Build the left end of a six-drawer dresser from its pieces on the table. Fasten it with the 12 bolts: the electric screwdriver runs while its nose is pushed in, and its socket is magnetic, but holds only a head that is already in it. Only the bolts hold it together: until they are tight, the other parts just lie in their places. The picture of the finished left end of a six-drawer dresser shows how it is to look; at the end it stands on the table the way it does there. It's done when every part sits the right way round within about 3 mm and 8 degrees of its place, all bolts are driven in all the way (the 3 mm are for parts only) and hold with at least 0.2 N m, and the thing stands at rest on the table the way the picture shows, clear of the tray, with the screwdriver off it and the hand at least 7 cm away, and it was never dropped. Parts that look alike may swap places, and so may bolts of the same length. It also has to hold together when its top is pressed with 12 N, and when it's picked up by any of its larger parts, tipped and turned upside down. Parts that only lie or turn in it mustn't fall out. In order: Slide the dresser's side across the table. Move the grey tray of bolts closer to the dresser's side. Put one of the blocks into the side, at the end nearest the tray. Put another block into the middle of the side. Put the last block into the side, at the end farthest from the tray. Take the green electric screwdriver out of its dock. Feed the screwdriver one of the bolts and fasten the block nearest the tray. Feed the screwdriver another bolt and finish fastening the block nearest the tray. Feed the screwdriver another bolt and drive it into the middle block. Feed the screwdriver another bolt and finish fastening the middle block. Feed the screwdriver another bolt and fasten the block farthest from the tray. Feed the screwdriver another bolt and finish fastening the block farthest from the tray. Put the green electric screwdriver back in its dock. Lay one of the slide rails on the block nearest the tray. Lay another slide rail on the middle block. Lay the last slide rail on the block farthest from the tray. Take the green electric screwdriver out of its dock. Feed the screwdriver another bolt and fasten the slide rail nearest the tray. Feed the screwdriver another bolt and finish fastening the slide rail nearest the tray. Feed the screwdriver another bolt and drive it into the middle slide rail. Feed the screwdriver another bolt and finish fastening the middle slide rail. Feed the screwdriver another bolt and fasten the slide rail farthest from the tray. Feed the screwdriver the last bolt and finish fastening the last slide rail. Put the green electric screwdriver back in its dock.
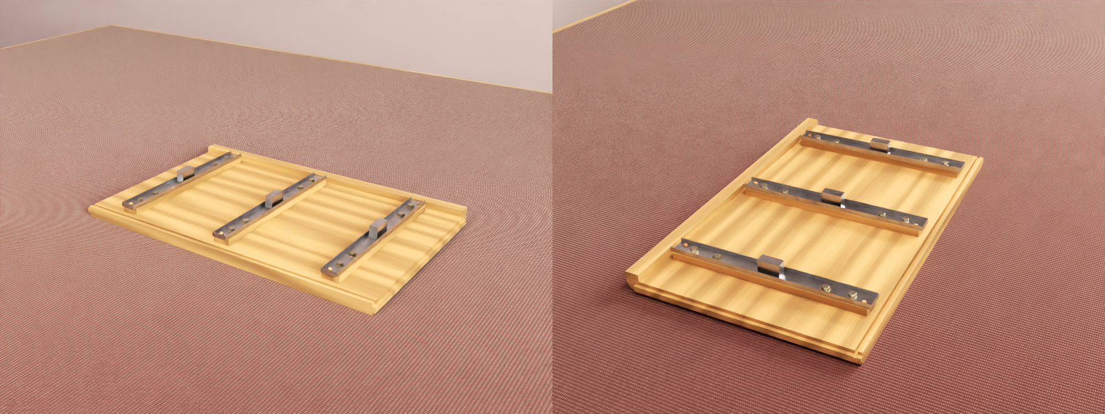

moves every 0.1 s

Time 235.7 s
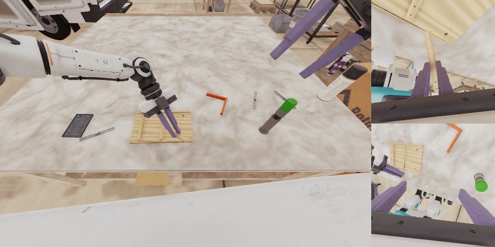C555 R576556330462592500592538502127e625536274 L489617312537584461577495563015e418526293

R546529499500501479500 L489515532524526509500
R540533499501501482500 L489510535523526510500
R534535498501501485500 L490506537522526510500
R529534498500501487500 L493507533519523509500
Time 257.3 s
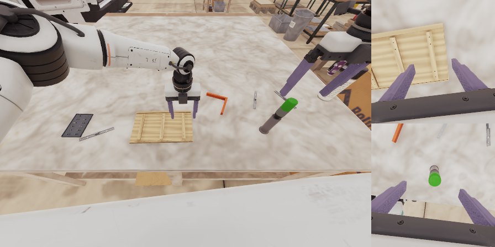C555 R601578329500600501600500499127e630536266 L496621338501600500600499501089e442525296

hold
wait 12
R500502500500500500460
R500506501500500499460
R501514503500500499460
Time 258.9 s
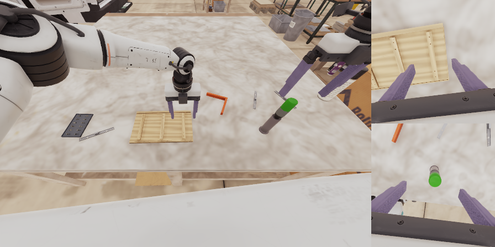C555 R601579329501600501600499499127e630537266 L496621338501600500600499501089e442525296

R503523505
R504531506500500500460
R503535505500500500474
R501537503e502503495
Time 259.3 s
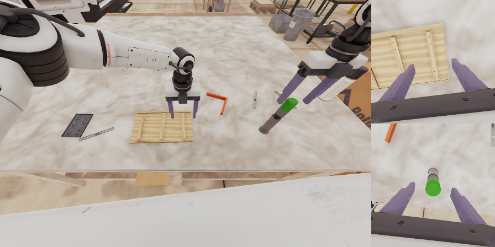C555 R602592331501600500600499500084e630540265 L496621338501600500600499501089e442525296

R500536501
R500531500
R500525500
R500518500
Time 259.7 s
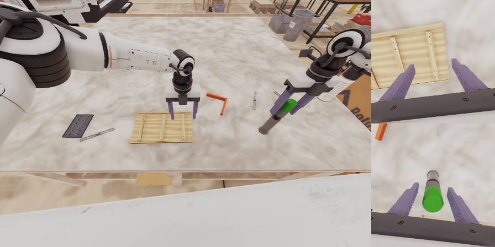C555 R602607332501600500600499500069e631542264 L496622338501600500600499501089e442526296

R500510500
R500505500
hold
hold
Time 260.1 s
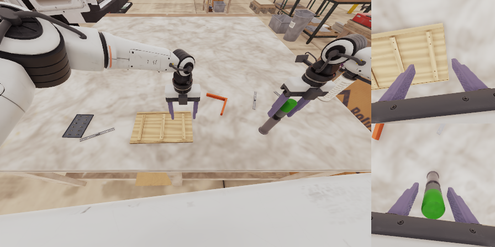C555 R602611332501600501600499500069e631543263 L496622338501600500600499501089e442526296

R500499500500500500460
R500499500500500500460
R500500501500500501460
R500500501500500500460
R500500500500500500460
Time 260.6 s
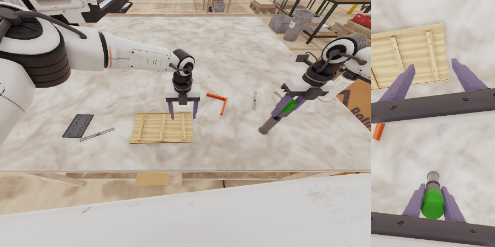C555 R602610332501600500600499500038e631543264 L496622338501600500600499501089e442526296

R500500500500500500490
R500500500500500500490
R500500500500500500490
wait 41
L499500500500500500538
R500498500 L496500500
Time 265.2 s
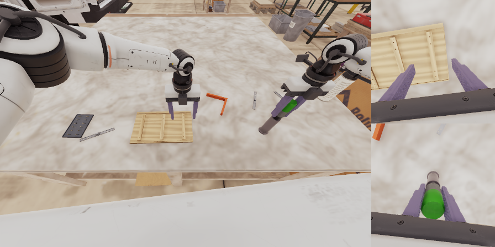C555 R602610332500600500600500500038e631543263 L496622338501600500600499501089e442526296

R500495499 L493499500
R500488499 L487499499500499500500
R500481500 L481499498
R500472501 L474499499
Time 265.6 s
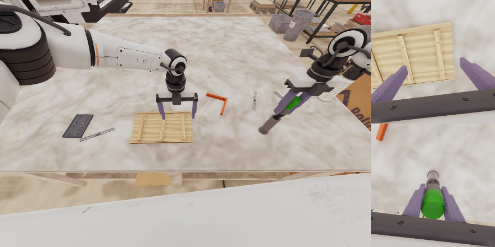C555 R602605332501600500600499500038e631542263 L489621338501600500600499502127e437524296

R500466501 L468500499
R499460501 L465500499500499500500
R499457501 L465499499
R499457499500499500500 L466498499499499500500
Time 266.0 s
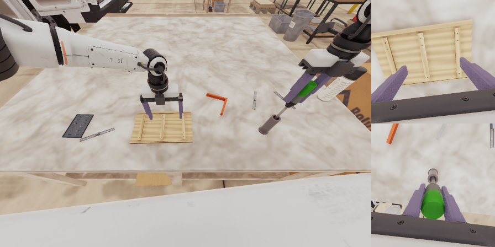C555 R602587332500600501600500500038e630539266 L474621338501600500600499503127e424522294

R499459498500497499500 L466499499499499501500e478494493
R499466497500491499500 L466500499500499501500
R497475496500484499500 L466500500500499500500
R495485496501477498500 L466499500
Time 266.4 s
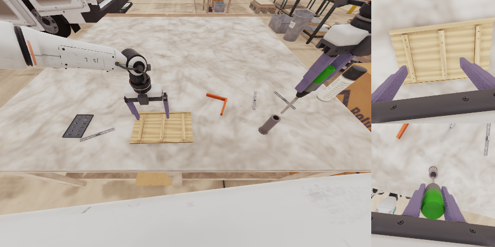C555 R601574331502600501598498518038e629536268 L459621338501600500600499504127e414520290

R493493495501472497500 L466499499500499500500
R493498494501469498500 L466499499e476503489
R493499494501467498500 L465499500500499501500
R492499494501466498500 L465499501499498501500
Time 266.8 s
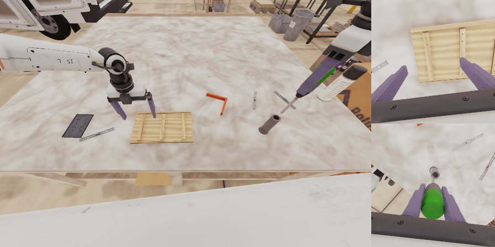C555 R598573328505600505578493563038e629536267 L443620338501600500600499506127e403521285

R492499495501466498500e503497493 L467499501
R492499495502467499500 L471500500500499500500
R492498494502467499500 L476501499
R492499494502467499500 L483500499e489506493
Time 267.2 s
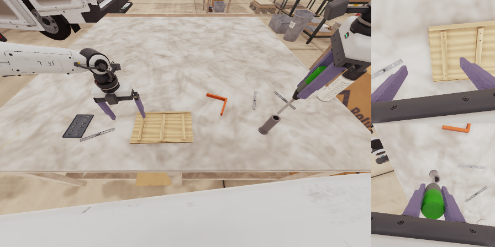C555 R595573326503599510536489593038e631536264 L431621338501600500600499507127e396522281

R492499495502467499500 L489499500
R492499495502470500500 L494500500
R493499495502475500500
R495499497502483500500
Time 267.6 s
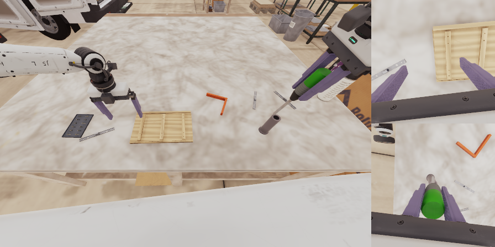C555 R592573325498599514494486599038e632536260 L429620338501600500600499507127e393523280

R497499498501489500500
R499499499500494500500
hold
hold
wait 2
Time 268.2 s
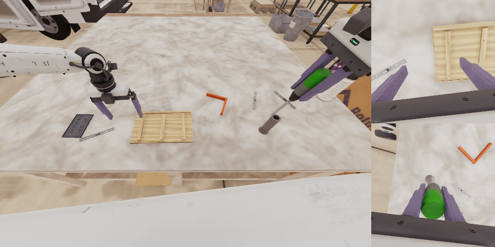C555 R591573324497599514487486598038e633536260 L429620338501600500600499507127e394523280

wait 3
B500500502
R498499502 L498500498500499500500 B500500507
R494499504500499499500 L493500496500498500500 B500500514
R490498507500497499500 L489500494500498500500 B500500521
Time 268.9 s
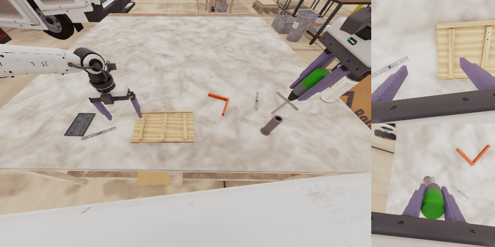C555 R590573325498599514486486598038e632536261 L428620337501600500600499509127e392522279

R488498508500497500500 L487500493500497500500 B500500528
R488499508500497500500 L487500492500497500500 B500500535
R488499508501497500500e495497511 L487500492500497500500 B500500541
R488499508501497500500 L488500492500497500500e489501491 B500500547
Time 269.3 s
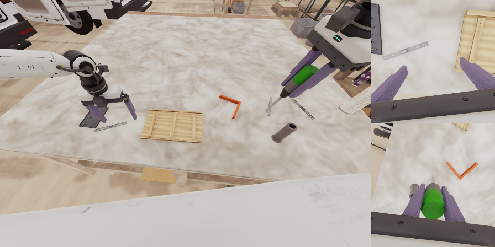C555 R585573329497599514481485597038e629537267 L422621334501600500599499513127e388522275

R488499507500497500500 L488500492500497500500 B500500552
R489499507500498500500 L489501492500498500500 B500500557
R490498507501498500500 L490500493500498500500 B500500562
R490498506501497500500 L491499493500498500500 B500500567
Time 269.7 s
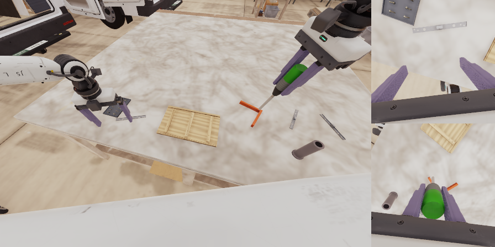C555 R580574332496599514478485596038e627537271 L417621330501600500599499517127e384524271

R491498505 L491500493500498500500 B500500571
R492499505500498500500 L492500494500498500500 B500500574
R493499504 L494500495499498500500 B500500576
R494499503500499500500 L495500496 B500500579
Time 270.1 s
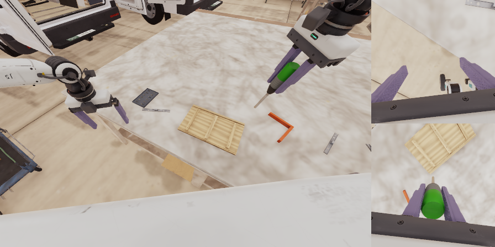C555 R577574335496599514475486596038e625537275 L414621328501600500598499520127e381524268

R495498502501499500500 L495500497500499500500 B500500580
R496498502 L496500497 B500500581
R497498501500499500500 L498500498500499500500 B500500581
L499500499 B500500581
